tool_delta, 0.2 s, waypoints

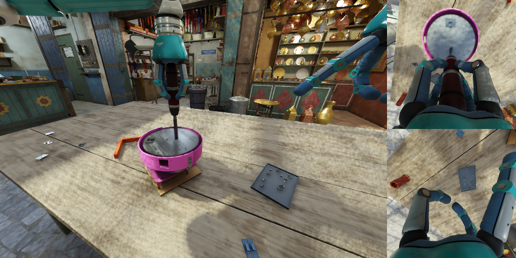R 253 41 177, 0 100 0, 22 0 98, 8, tips 0 -11 111, 96 0 109, 0 11 111, -96 0 108. L -54 62 352, 0 100 0, -77 0 64, 23, tips 0 18 122, 18 0 122, 0 -18 122, -18 0 122. Base. Head 7 25. Camera 320, 0 42 91, 100 0 0

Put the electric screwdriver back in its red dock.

R500500500500500500499t500500500i501500500m500500500r500500500 L500500489500500500485t500477485i467495476m500534475r533495477 B500500500
